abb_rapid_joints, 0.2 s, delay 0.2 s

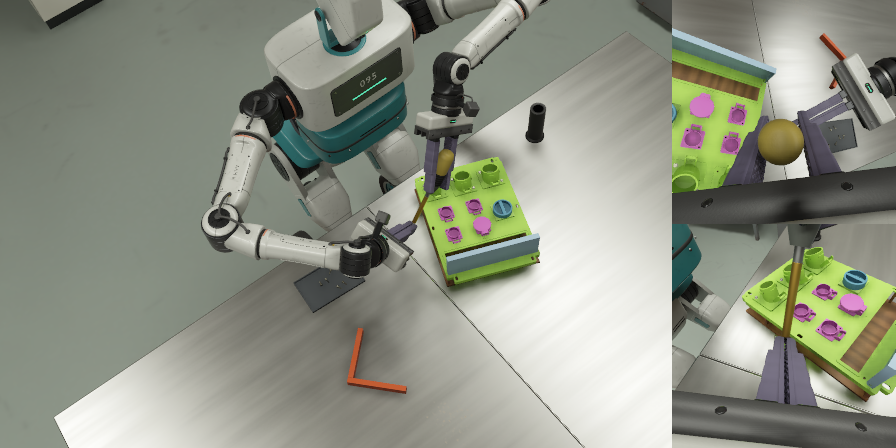R joints 88 52 -89 91 -42 77 -67, 433 -118 106, -27 72 -64, 96 22 -16, 2. L joints 124 30 -97 114 -80 55 -91, 443 -41 221, 37 -49 -79, -8 -87 50, 35. Torso joints 212. Base. Camera 1211 -631 1663, -49 21 -85, 58 80 -14
T_ROB_R: MoveAbsJ [88.4,52.3,-88.6,90.9,-42.4,76.5,-66.6], vmax, fine, tool0;
T_ROB_R: g_MoveTo 1.8;
T_ROB_L: MoveAbsJ [123.5,29.9,-97.5,113.5,-80.3,55.2,-90.6], vmax, fine, tool0;
T_ROB_L: g_MoveTo 34.9;
Set_torso [212.4];
Set_base [0.0,0.0,0.0];

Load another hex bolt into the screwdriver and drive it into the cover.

T_ROB_R: g_MoveTo 13.8;
T_ROB_L: MoveAbsJ [123.4,29.8,-97.5,113.5,-80.3,55.1,-90.5], vmax, fine, tool0;
T_ROB_L: g_MoveTo 23.7;
Set_base [0.0,0.1,0.0];
